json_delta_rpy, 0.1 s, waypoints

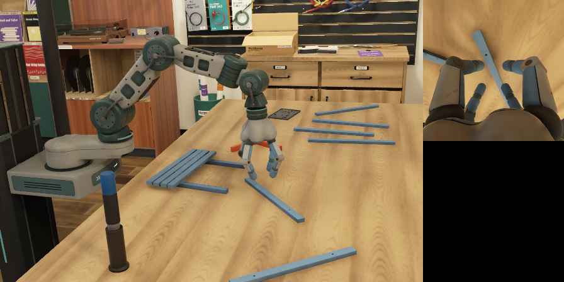R 701 24 828, 7 -6 -100, 90 -43 10, 58, tips 0 -39 157, 39 0 157, 0 39 157, -38 0 158. Base. Camera 1007 -1332 1400, -30 90 -32, 95 30 -5

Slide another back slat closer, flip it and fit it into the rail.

{"arm": {"position": {"x": 3.7, "y": -4.5, "z": -0.6}, "rotation": {"roll": 1.7, "pitch": 2.5, "yaw": 12.5}, "grip": 0.37, "thumb": {"thumb_x": 0.0, "thumb_y": -0.1, "thumb_z": 0.1}, "index": {"index_x": 0.3, "index_y": 0.0, "index_z": -0.1}, "middle": {"middle_x": 0.0, "middle_y": 0.0, "middle_z": -0.1}, "ring": {"ring_x": 0.1, "ring_y": 0.0, "ring_z": 0.1}}, "base": {"forward": 0.0, "left": 0.1, "turn_left": 0.0}}
